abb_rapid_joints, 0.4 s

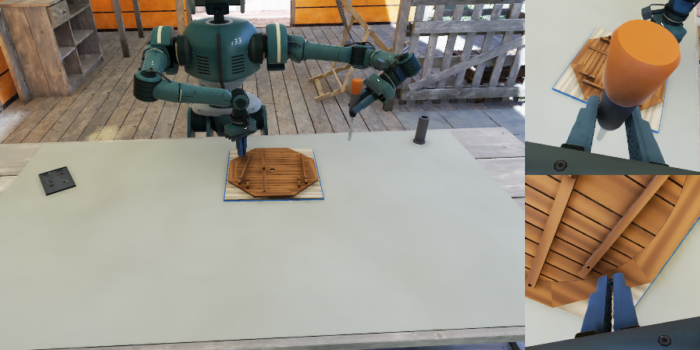R joints 87 3 -104 102 -96 77 -118, 324 67 43, 0 0 -100, 63 -78 0, 5. L joints 35 82 -21 77 -45 98 -80, 406 442 247, 13 -79 -60, -99 -17 1, 29. Torso joints 326. Base. Camera 1610 95 793, -83 3 -55, 5 100 -1
T_ROB_R: MoveAbsJ [87.0,2.7,-103.8,102.3,-95.6,76.8,-118.5], vmax, fine, tool0;
T_ROB_R: g_MoveTo 4.6;
T_ROB_L: MoveAbsJ [34.7,82.5,-21.1,77.3,-45.4,97.7,-80.2], vmax, fine, tool0;
T_ROB_L: g_MoveTo 29.1;
Set_torso [325.9];
Set_base [0.0,0.0,0.0];

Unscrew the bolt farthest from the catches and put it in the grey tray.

T_ROB_R: MoveAbsJ [87.7,2.4,-104.7,102.1,-95.2,76.0,-147.0], vmax, fine, tool0;
T_ROB_R: g_MoveTo 0.0;
T_ROB_L: MoveAbsJ [34.7,82.5,-21.1,77.2,-45.4,97.8,-80.2], vmax, fine, tool0;
T_ROB_L: g_MoveTo 0.1;
